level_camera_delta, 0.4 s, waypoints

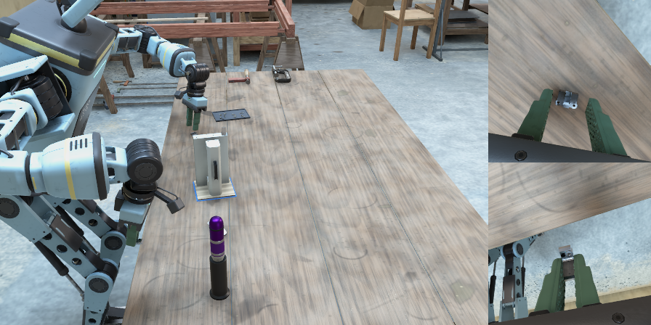R -254 662 847, -24 97 7, -8 5 -100, 12. L -210 785 1703, -14 99 -10, -57 0 82, 40. Base. Camera 831, -1 49 87, 100 1 0

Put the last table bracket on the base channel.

R491455580500460493489 L500500500 B500499500
